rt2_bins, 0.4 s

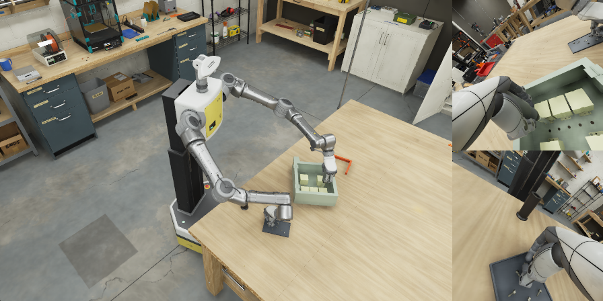R 593 -271 6, 0 0 -100, -76 65 0, 0, tips 18 38 122, 19 63 123, 7 47 80, -11 43 72. L 816 75 134, -1 7 -100, -58 81 6, 22, tips 15 -31 133, 27 -69 134, 7 -69 134, -11 -46 61. Base. Camera 844 -1337 1554, -32 66 -68, 91 42 -1

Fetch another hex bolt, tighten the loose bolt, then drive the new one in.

0 128 128 128 128 128 128 250 128 128 128 128 128 128 128 128 128 128 128 128 128 127 126 128 128 128 238 128 128 128 128 128 128 128 128 128 128 128 128 128 128 128
